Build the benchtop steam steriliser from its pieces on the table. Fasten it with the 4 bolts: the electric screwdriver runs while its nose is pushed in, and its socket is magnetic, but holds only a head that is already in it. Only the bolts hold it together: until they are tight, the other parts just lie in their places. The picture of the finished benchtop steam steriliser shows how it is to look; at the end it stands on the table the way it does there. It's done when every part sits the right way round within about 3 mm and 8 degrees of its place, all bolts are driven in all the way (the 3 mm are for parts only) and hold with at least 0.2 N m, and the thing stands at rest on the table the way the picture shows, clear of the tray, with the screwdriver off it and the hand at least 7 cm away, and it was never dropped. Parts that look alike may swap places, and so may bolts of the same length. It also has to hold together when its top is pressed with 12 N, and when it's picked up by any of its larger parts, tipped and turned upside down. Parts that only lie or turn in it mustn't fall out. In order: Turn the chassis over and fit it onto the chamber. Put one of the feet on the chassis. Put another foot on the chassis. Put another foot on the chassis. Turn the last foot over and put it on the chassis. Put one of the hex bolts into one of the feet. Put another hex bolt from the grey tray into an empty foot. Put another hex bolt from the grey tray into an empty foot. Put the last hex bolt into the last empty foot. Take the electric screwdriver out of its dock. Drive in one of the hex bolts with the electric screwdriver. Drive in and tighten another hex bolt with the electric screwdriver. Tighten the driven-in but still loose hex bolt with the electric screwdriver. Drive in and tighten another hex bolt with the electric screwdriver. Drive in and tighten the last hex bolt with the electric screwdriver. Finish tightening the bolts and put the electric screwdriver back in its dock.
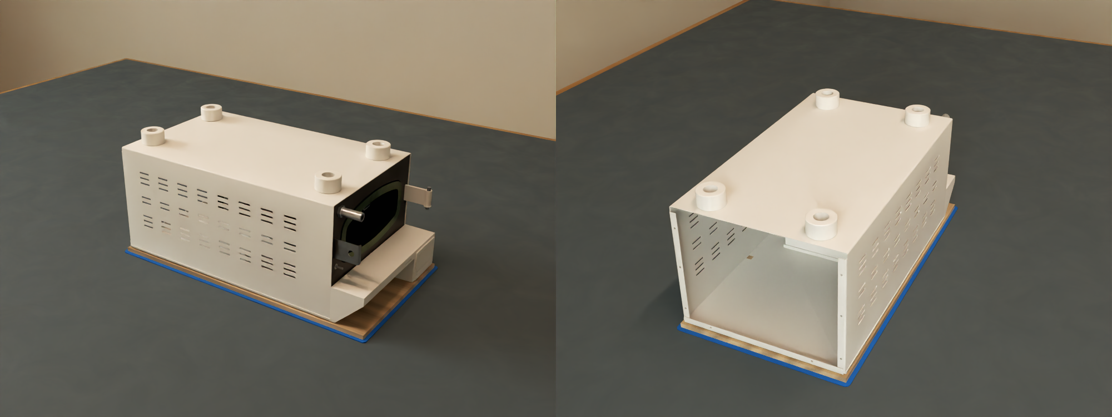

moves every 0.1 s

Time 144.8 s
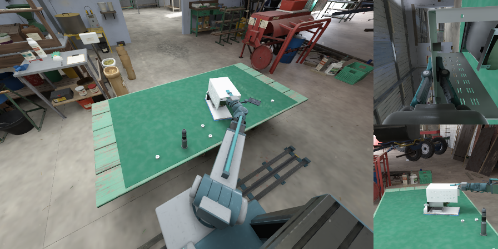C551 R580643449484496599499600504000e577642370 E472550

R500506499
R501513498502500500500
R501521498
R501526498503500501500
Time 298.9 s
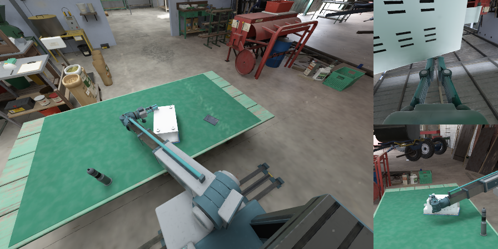C549 R440659429584496554446497584007e409655380 E472550

hold
hold
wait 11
R500502500
R500503500
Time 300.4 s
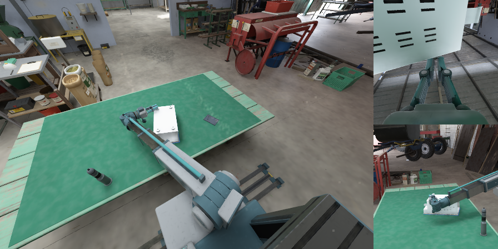C549 R440659429584496554446498584007e410655380 E472550

R500503500
R500502500
hold
hold
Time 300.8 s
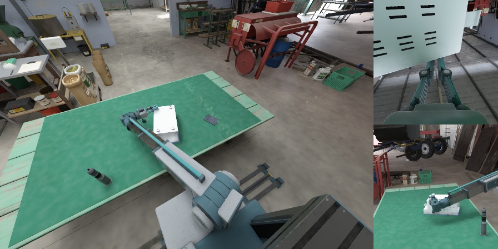C549 R440660429584496554446498584007e410656380 E472550

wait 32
R500500500500500500514
R500500500500500500505
hold
hold
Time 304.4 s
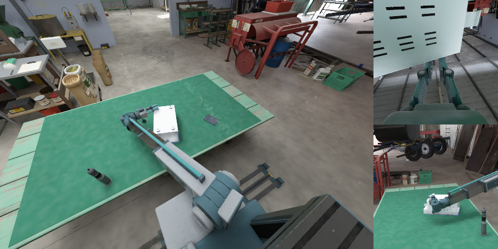C549 R440660429584496554446498584011e410656380 E472550

hold
hold
R500499500
R498494499
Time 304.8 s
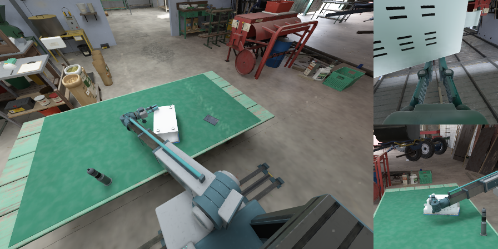C549 R440660429584496554446498584012e410656380 E472550

R494490496
R485487491
R479483487
R480473488
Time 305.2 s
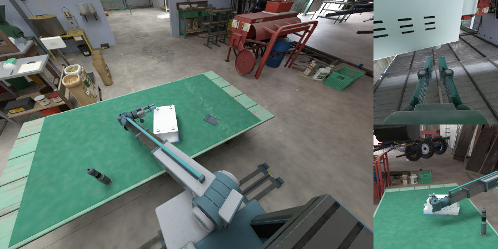C549 R436655426584496554446498584012e406652378 E472550

R486462491
R495455496
R500456500
R503465503
